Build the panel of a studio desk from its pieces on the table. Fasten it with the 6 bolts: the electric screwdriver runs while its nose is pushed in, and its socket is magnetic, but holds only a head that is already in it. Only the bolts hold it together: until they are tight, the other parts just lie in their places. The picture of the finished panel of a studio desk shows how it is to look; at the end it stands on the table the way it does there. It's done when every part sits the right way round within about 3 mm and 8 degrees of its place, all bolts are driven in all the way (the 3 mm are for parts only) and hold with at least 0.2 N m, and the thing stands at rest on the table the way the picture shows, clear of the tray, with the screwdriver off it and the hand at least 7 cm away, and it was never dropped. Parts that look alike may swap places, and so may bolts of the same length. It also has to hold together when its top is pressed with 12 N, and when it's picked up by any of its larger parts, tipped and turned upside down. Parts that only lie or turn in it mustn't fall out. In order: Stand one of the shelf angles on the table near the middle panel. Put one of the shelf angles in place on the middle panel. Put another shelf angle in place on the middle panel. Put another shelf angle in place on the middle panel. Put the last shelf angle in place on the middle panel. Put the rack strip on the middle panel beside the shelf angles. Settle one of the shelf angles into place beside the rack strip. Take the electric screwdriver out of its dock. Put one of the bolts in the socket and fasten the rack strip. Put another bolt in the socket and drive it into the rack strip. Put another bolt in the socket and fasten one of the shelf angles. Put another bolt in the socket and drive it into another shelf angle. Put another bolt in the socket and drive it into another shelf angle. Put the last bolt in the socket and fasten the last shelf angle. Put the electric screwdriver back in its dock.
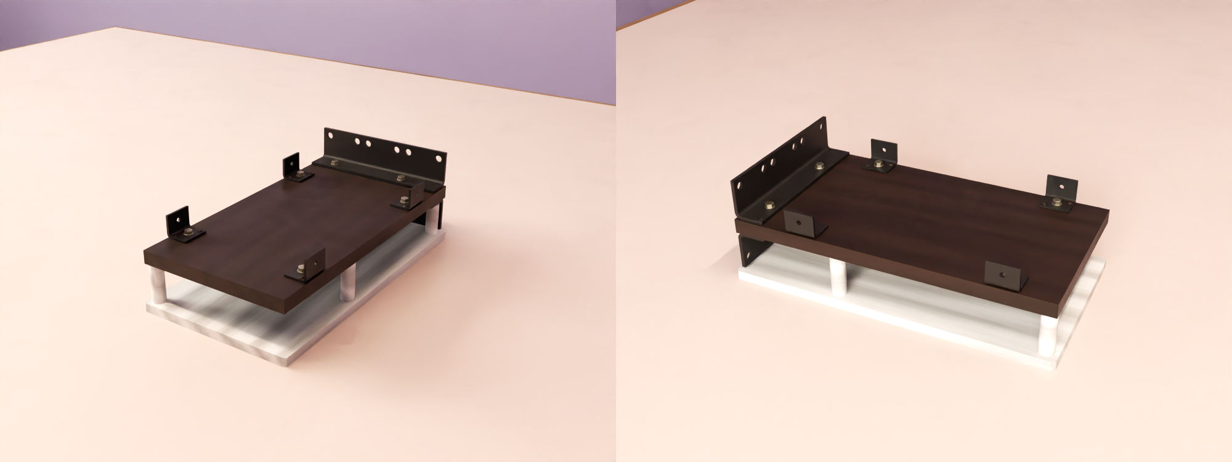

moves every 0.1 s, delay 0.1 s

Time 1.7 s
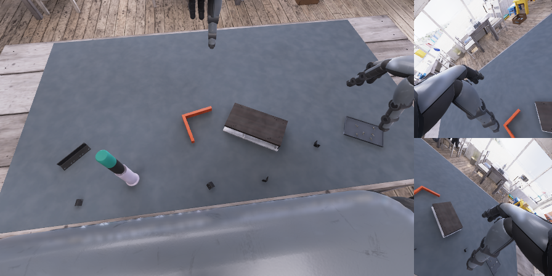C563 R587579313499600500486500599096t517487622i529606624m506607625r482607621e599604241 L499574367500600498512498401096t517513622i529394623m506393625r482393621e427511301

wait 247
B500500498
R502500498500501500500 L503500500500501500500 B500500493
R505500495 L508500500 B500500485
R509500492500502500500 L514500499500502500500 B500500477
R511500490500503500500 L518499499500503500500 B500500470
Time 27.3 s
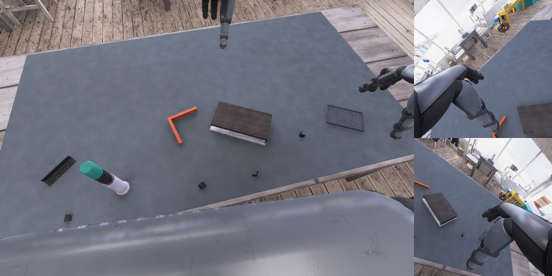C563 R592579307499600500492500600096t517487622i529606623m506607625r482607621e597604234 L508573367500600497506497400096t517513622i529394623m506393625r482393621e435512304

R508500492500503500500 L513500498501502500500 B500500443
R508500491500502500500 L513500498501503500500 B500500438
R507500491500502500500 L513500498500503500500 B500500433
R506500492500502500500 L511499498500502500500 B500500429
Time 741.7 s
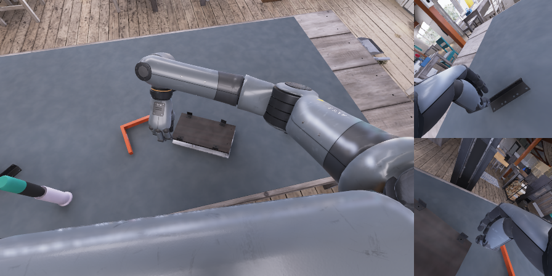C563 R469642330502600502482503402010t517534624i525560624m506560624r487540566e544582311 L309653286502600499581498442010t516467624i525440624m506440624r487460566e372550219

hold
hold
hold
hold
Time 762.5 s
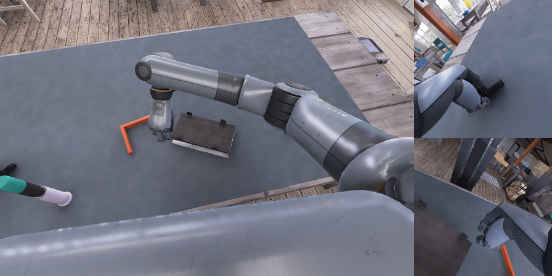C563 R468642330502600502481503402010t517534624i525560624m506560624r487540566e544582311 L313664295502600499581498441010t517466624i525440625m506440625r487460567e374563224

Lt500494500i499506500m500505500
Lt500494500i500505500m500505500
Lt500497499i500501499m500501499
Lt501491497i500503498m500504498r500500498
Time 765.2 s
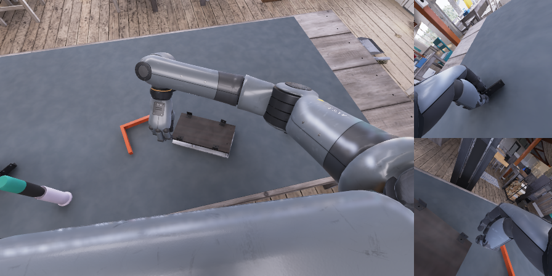C563 R468642330502600502481503402010t517534624i525560624m506560624r487540566e544582311 L313664295502600499581498441000t516460624i524446625m506446624r486457556e374563224

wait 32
Lt503484494
hold
hold
hold
hold
hold
hold
hold
hold
hold
R502494500500501500500 L500495500
R506483501500504500500 L500484500
R515479502500511500500 L504473505500501500500
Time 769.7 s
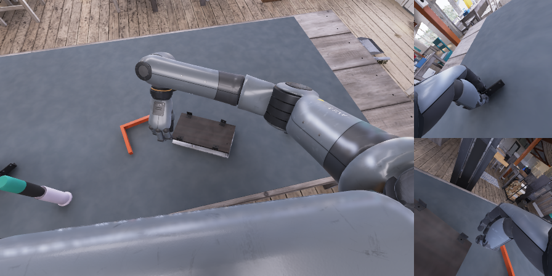C563 R469640330502600502480503402010t517534624i525560624m506560624r487540566e547582311 L314663295502600499581498441000t517460623i524446625m506446624r486457556e373560223

R530486504500520500500 L513467513500503500500
R540493505499527501500 L521465519500505500500
R543495506499530501500 L526464524500506500500t502485494
R541495506499530500500 L529466526500506500500i499508497
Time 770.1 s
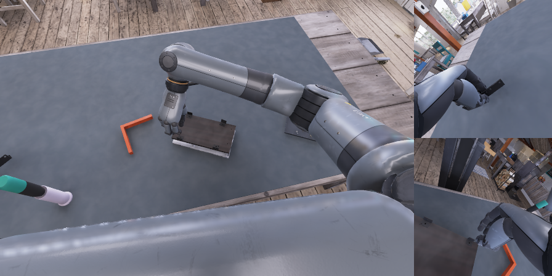C563 R482634332502600502450502414010t517534624i525560624m506560624r487540566e569585308 L319649302501600499578499437000t517460623i524446625m506446624r486457556e372547224

R539496505499530500500 L529468526500506499500
R539498505500530500500 L528469524500506499500m500507497
R540501505500530500500 L528468523500507500500
R541502505500530501500 L531468522500507500500
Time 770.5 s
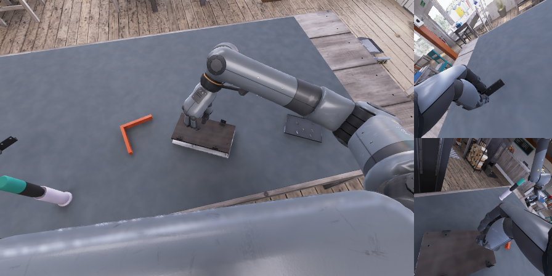C563 R500633334502600500416502445010t517534624i525560624m506560624r487540566e591586296 L332635313502600499571498430000t517460623i524446625m506446624r486457556e373535227

R541502505500529501500 L535471520500506499500
R541502505500529500500 L538476517500505499500
R541502505500530500500 L541482513500505500500
R541502505500530501500 L545488508500505500500
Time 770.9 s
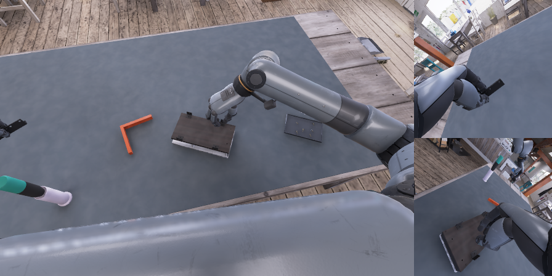C563 R517634335501600499401501488010t517534624i525560624m506560624r487540566e607583280 L347624321502600499565498424000t517460623i524446625m506446624r486457556e374527228

R541502505500530501500 L548493503500504500500
R542503505500529500500 L549496501500503500500
R541504505500529500500 L549498500500503499500
R540504505500530500500 L549500500500503499500
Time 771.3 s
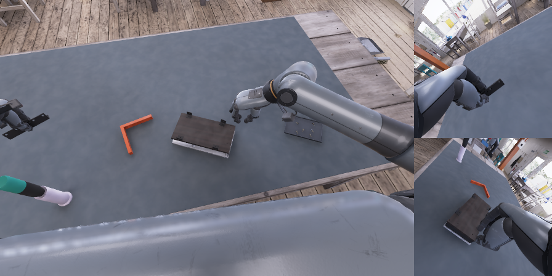C563 R535635338500600499406500533010t517534624i525560624m506560624r487540566e617578264 L368621323501600499561499421000t517460623i524446625m506446624r486457556e374524229

R541504505500530500500 L548500499
R539503505500528500500 L547500498499502500500
R534503506500525500500 L548501497499503500500
R525503506501519500500 L549504496500503499500e495534502
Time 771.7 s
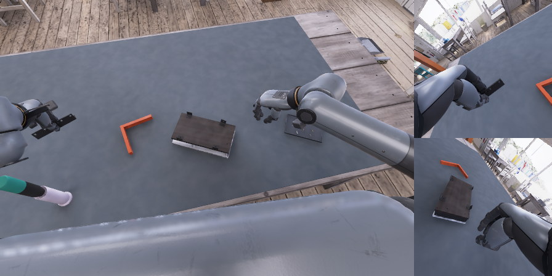C563 R552636340498600499428500570010t517534624i525560624m506560624r487540566e621576251 L389621322501600498558498419000t517460623i524446625m506446624r486457556e372535229

R512502503500510499500 L549507493500503499500
L548509491500503500500
L546513489500502500500
L543516487500502500500
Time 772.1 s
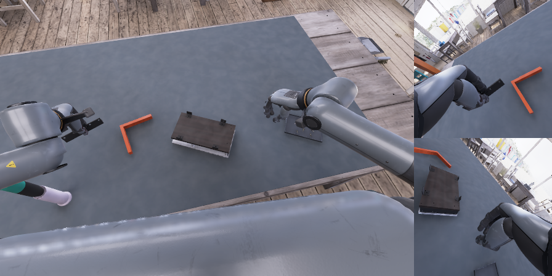C563 R557636341499600499438500579010t517534624i525560624m506560624r487540566e620577249 L411624319502600499554498416000t517460623i524446625m506446624r486457556e371554230

L542518484500502500500
L541519483500502500500e510539505
L540520482500502499500
L540521482500502499500
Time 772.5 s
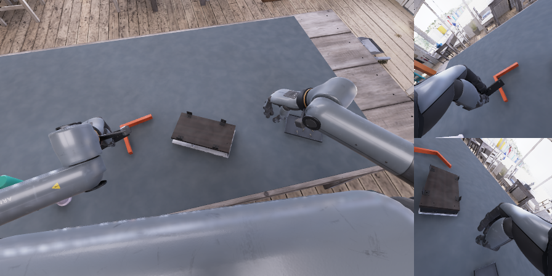C563 R557637341499600499438500578010t517534624i525560624m506560624r487540566e620577249 L429632312501600499552498415000t517460623i524446625m506446624r486457556e376573233

L539522481499502499500
R500500500 L539521482499502500500
L540520482500502500500t501486495e521534506
L541520481500502500500
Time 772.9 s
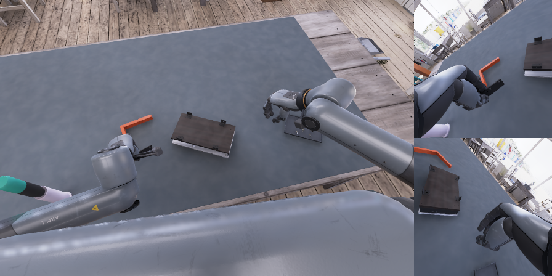C563 R557637341499600499438500578010t517534624i525560624m506560624r487540566e620577249 L446642304502600498549498413000t517460623i524446625m506446624r486457556e385589235

L540521481500502499500
L539521482500502499500
L538521482499502500500e526524505
L534522485499502500500
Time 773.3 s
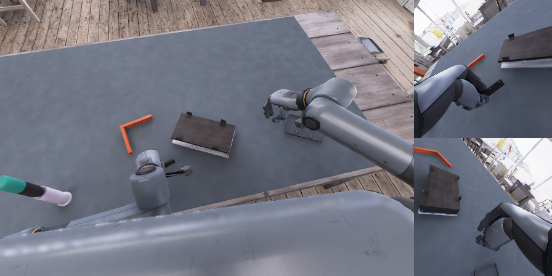C563 R557637341499600499438500578010t517534624i525560624m506560624r487540566e620577249 L464651295502600498547498412000t516460623i524446625m506447624r486457556e397601236

L523523490
L512522494
L504520497
L500515499
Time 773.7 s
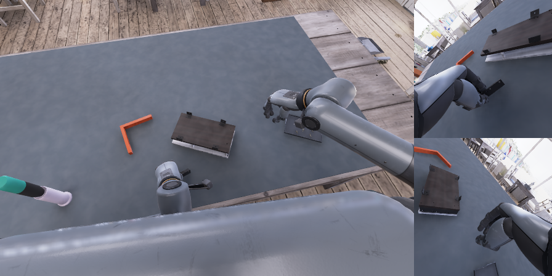C563 R557637341499600499438500578010t517534624i525560624m506560624r487540566e620577249 L472661291501600498546497411000t516460623i524446625m506447624r486457556e402606236

L500507499
hold
L500500500
Li499508496
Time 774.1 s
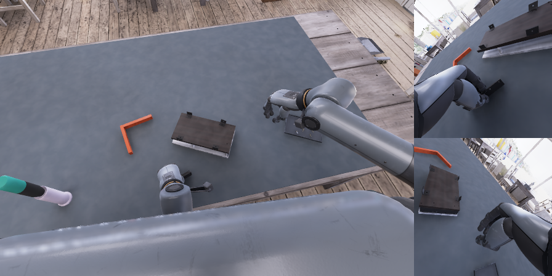C563 R557637341499600499438500578010t517534624i525560624m506560624r487540566e620577249 L472664291502600498546497411000t516460623i524446625m506447624r486457556e402606235

hold
hold
L500501500501500500500
hold
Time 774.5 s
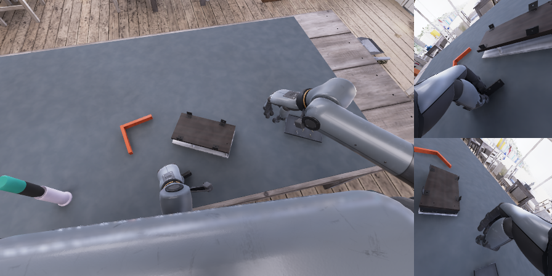C563 R557637341499600499438500578010t517534624i525560624m506560624r487540566e620577249 L472664291502600498546497411000t516460623i524446624m506447624r486457556e403606235

L500502500
L500503500t502486495
L501503500
L500500500t502485495
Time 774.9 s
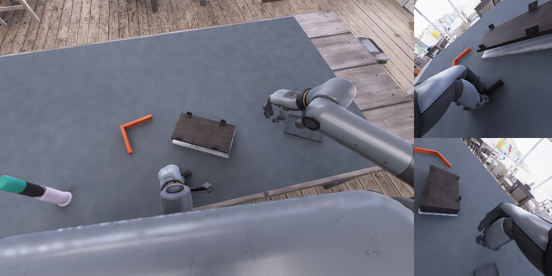C563 R557637341499600499438500578010t517534624i525560624m506560624r487540566e620577249 L472664291502600499546498411000t516460623i524446624m506447624r486457556e403606235

hold
hold
hold
hold
hold
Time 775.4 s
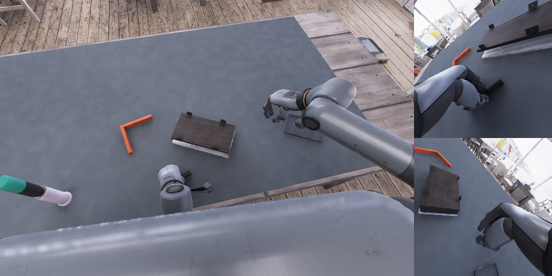C563 R557637341499600499438500578010t517534624i525560624m506560624r487540566e620577249 L473664291502600499546498411000t516460624i524446624m506447624r486457556e403606235

hold
L501501501
L501502501
L500500500
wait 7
L500502501
L500504501m500507496
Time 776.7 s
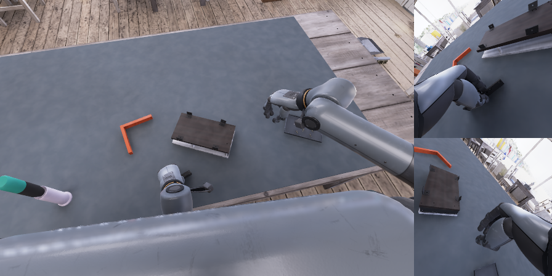C563 R557637341499600499438500578010t517534624i525560624m506560624r487540566e620577249 L472664291502600499546498411000t516460624i524446624m506447624r486457556e403606235

L500500500i499507498
Lm500506497
hold
Lt502485494
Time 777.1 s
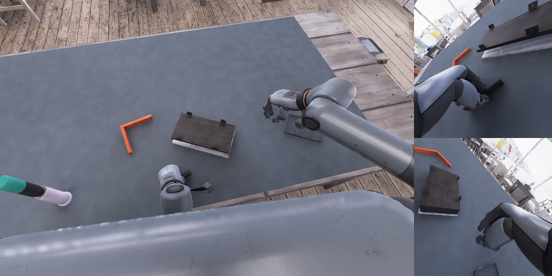C563 R557637341499600499438500578010t517534624i525560624m506560624r487540566e620577249 L472664291502600499546498411000t516460624i524446625m506447624r486457556e403606235

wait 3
L500500501
L500499501
Lt501492498i500504499m500503499
Lt500501500i500501500m500501500
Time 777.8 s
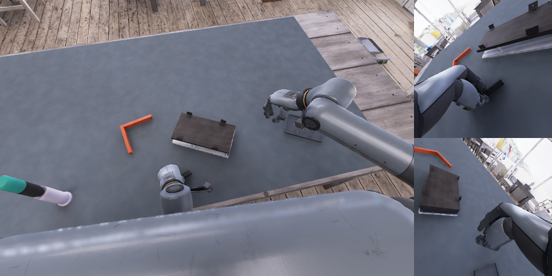C563 R557637341499600499438500578010t517534624i525560624m506560624r487540566e620577249 L472664292502600498546498411000t516460623i524446625m506447624r486457556e403606235

Li500499500m500499500
Lt500501500i500498500m500498500
Lt500501500i500497500m500497500
Lt500502500i500497500m500497500
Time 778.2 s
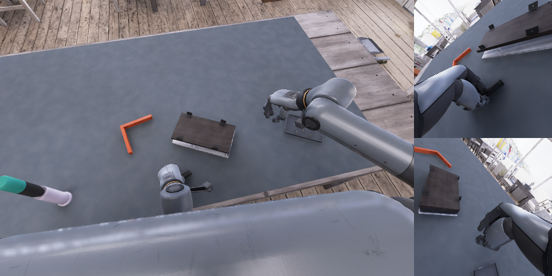C563 R557637341499600499438500578010t517534624i525560624m506560624r487540566e620577249 L472664292502600498546498411002t516463624i524444625m506445625r486457556e403606235

Lt500504500i500496500m500496500
Lr500501502
Lr500501505
Lm500499500r500502506
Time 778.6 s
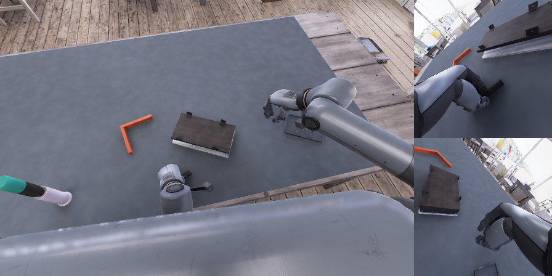C563 R557637341499600499438500578010t517534624i525560624m506560624r487540566e620577249 L473664292502600498546498411009t516466624i525440625m506441625r487458557e403606235

L500496499r500502506
L500489499r500501505
L498483499t501500500r500500504
L496481499
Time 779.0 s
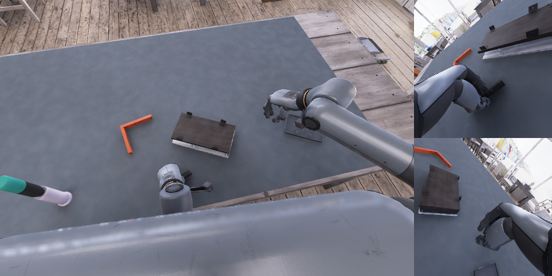C563 R557637341499600499438500578010t517534624i525560624m506560624r487540566e620577249 L472661291502600498546498411010t516467624i525440625m506440625r487460565e402606235

L490484497
L482489494
L479492493e480484493
L481493494
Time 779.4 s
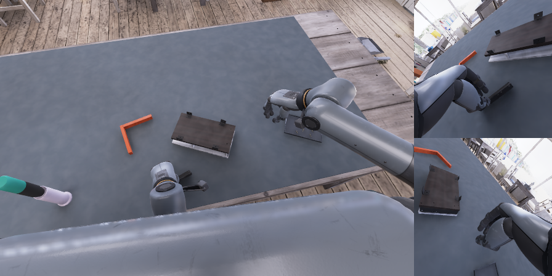C563 R557637341499600499438500578010t517534624i525560624m506560624r487540566e620577249 L467655289502600498546498411010t517467624i525440625m506440625r487460566e396601232

L487495496
L494498498
hold
hold
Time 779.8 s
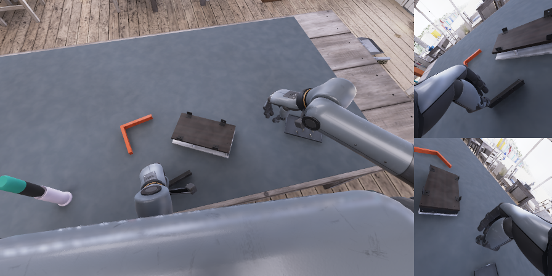C563 R557637341499600499438500578010t517534624i525560624m506560624r487540566e620577249 L462653288502600498546498411010t517467624i525440625m506440625r487460566e393598230

hold
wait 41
Lt500503500i500495501m500498500
Lt499515502i502482503m500488502r500501510
Lt499532501i503467501m500475503r500493535
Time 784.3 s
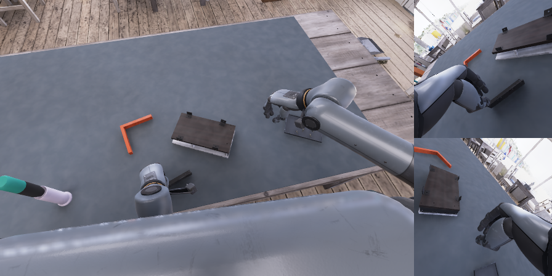C563 R557637341499600499438500578010t517534624i525560624m506560624r487540566e620577249 L462653288502600498546498411014t517468624i525437626m506439625r487460567e393598230

Lt500539498i504463498m500463501r498467551
Lt501532496i503473496m500466498r496440542
Li501486496m500478497r496446520
Lm500490498r497465502
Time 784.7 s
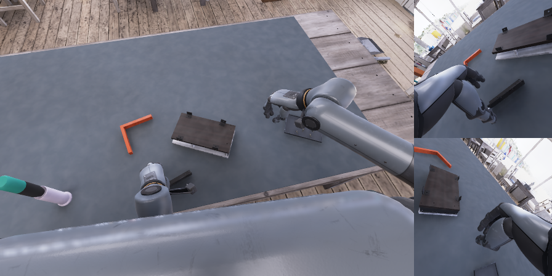C563 R557637341499600499438500578010t517534624i525560624m506560624r487540566e620577249 L462653288502600498546498411094t517509623i529397624m506399626r484418622e393598230

Lm500496499r499484498
hold
hold
hold
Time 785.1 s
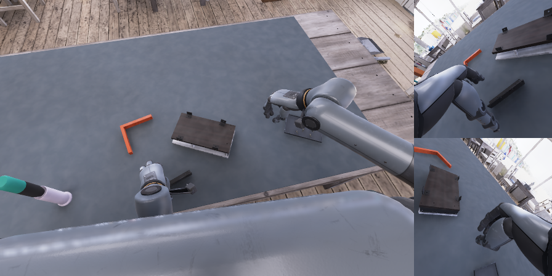C563 R557637341499600499438500578010t517534624i525560624m506560624r487540566e620577249 L462653288502600498546498411096t517513622i529398625m506393624r482393621e393598230

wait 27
Lt500497501i500499500m500501500r500501500
L500499500t500488502i500504500m500507500r501506500
L500496500t500483502i499510500m500512500r501512500
L499496500t500485500i499511499m500512500r501511500
L499498500t500490499i499510499m500512500r501511500
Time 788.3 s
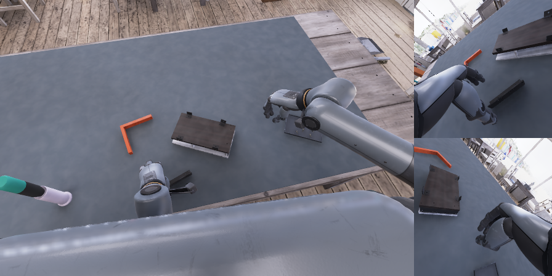C563 R557637341499600499438500578010t517534624i525560624m506560624r487540566e620577249 L462652288502600498546498411075t517497624i528408625m506404624r483404621e393598230

Lt500496500i499509500m500512500r501511500
Lt499495500m500506500r501510500
Lm500505500r500505500
Lt500496500m500499500r500503500
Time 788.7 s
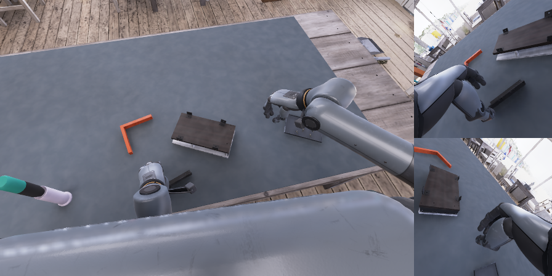C563 R557637341499600499438500578010t517534624i525560624m506560624r487540566e620577249 L462652288502600498546498411060t517491624i527416625m506414624r484415621e392598230

L499500501499501500500t501491500i500503500m500501500
L497501504498501500500t501486499i500507500m500503500
L493501508497502500500t501487499i499507500m500505500e499499496
L488501512495503501500t499507500i500498500m500502500e499499492
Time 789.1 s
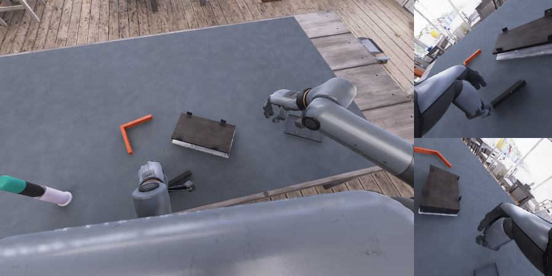C563 R557637341499600499438500578010t517534624i525560624m506560624r487540566e620577249 L460652290502600496544495410042t518478623i526422625m506417624r484417621e392597230

L484501514494504500500e498497491
L480500517493506500500e497496491
L476498519493507499500t500504500i500498500e496495489
L472495521495508498500e496494488
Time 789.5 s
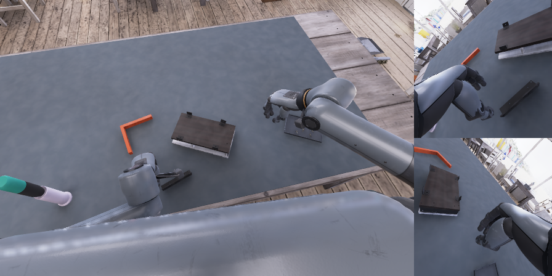C563 R557637341499600499438500578010t517534624i525560624m506560624r487540566e620577249 L452652297501599485536485408055t516489623i527418625m506417624r484417621e391596226

L469491522496509498500e496493487
L467487522497510497500e496492487
L465484522500510497500e495491486
L464481521502510498500e495491486
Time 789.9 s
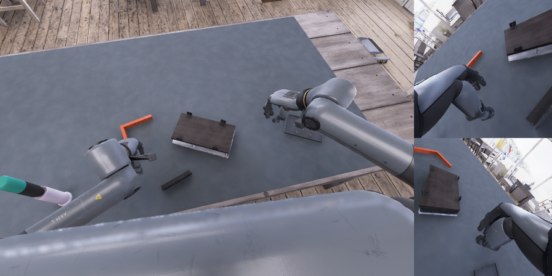C563 R557637341499600499438500578010t517534624i525560624m506560624r487540566e620577249 L437647307503598480522480404055t517489623i527418625m506417624r484417621e389592220

L464477520504511498500e496490486
L465474518506511499500e496490486
L467473516507510500500e496491488
L471474514507509500500e496491490
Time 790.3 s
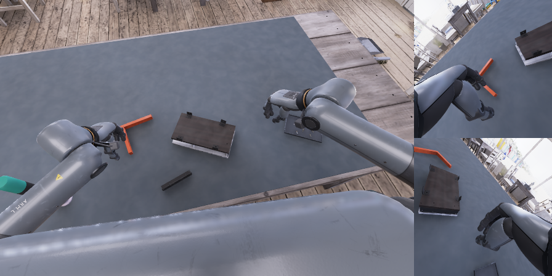C563 R557637341499600499438500578010t517534624i525560624m506560624r487540566e620577249 L422636316503599488505487401055t517489623i527418625m506417624r484417621e387588215

L475476511507508501500e497492491
L479479508506506501500
L485484506505504501500e499495494
L491489504504503501500
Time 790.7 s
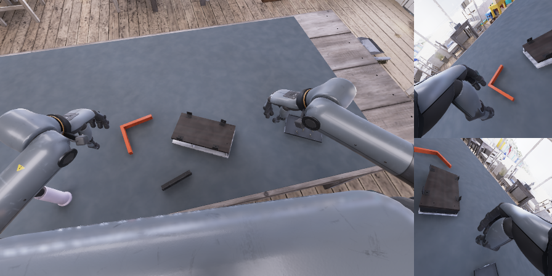C563 R557637341499600499438500578010t517534624i525560624m506560624r487540566e620577249 L413627320501600497495497400055t517489623i527418625m506417624r484417621e385584211

L495495502
hold
hold
hold
hold
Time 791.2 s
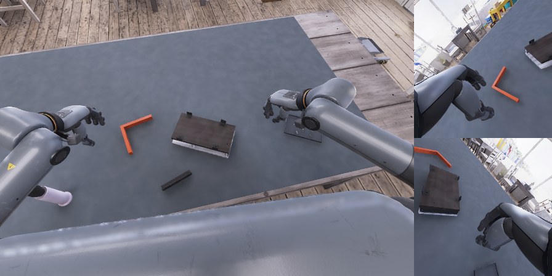C563 R557637341499600499438500578010t517534624i525560624m506560624r487540566e620577249 L412626321501600498494498400055t517489623i527418625m506417624r484417621e385584211

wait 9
L499499500
L490491498500503500500
L479482497500507500500
L470474496500509500500
L466470496500510500500e491477493
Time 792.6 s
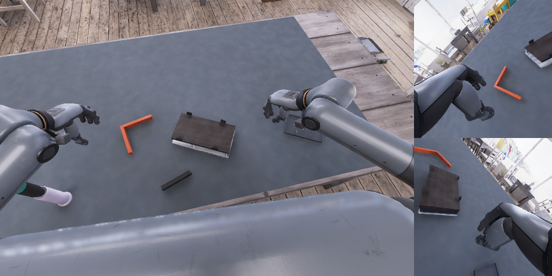C563 R557637341499600499438500578010t517534624i525560624m506560624r487540566e620577249 L405621320501600498487498401055t517489623i527418625m506417624r484417621e382577208

L465468496500511500500
L466469495500511500500
L466470492499512500500
L466471488499514500500
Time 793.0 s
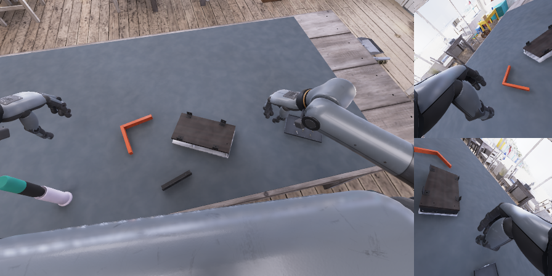C563 R557637341499600499438500578010t517534624i525560624m506560624r487540566e620577249 L390607318500600499471499404055t517489623i527418625m506417624r484417621e380569206

L467474481500516500500
L469479473500517500500
L476486465499518500500
L483493459499519500500
